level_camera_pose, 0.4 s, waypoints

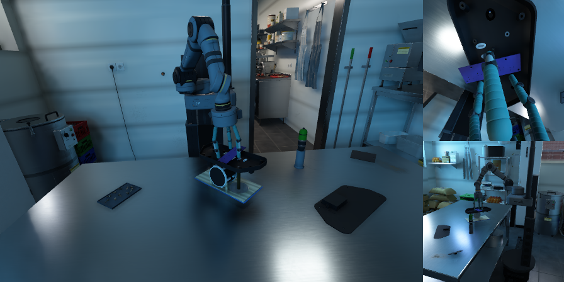R 58 377 799, 10 99 7, -20 9 -98, 84. Base. Camera 512, -2 37 93, 100 5 0
R515594450510599507480509402084 B500500500

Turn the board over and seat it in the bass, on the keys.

R515594450510599507480509402072
